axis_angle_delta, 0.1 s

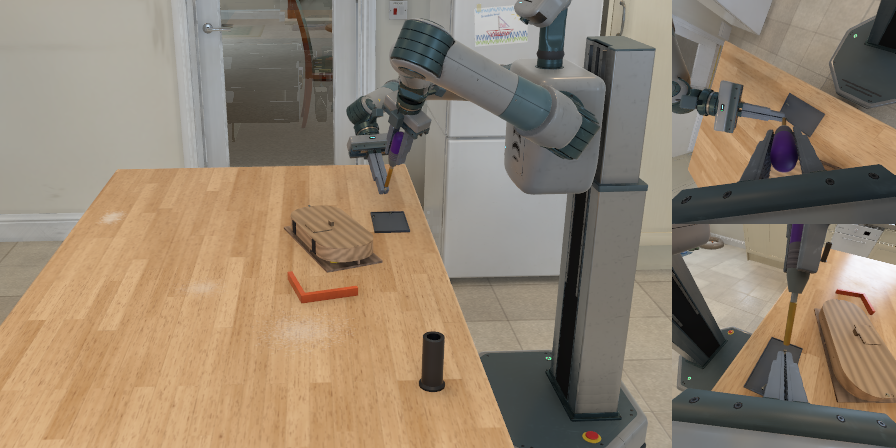R 445 -139 853, -18 72 -67, 97 25 1, 2. L 423 -57 974, 13 -48 -87, -57 68 -46, 34. Base. Camera 646 1947 1562, -3 -93 -36, -100 4 -1

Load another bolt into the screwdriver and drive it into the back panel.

right position: 0.0 0.0 0.0; gripper: 0.3
left position: 0.1 -0.4 -0.3; rotation: -0.98 -0.22 0.02 0.1; gripper: 2.4
base: 0.0 0.0 0.0
